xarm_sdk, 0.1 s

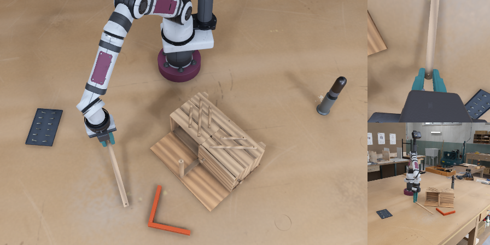R 357 -273 96, -6 -1 -100, 19 -98 0, 16. Camera 879 -82 1090, -49 5 -87, 13 99 -1
arm.set_servo_cartesian([357.3, -272.8, 96.0, 179.9, 3.6, 11.2])
arm.set_gripper_position(167)

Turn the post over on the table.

arm.set_servo_cartesian([354.2, -278.7, 123.7, 180.0, 12.6, 14.7])
arm.set_gripper_position(135)
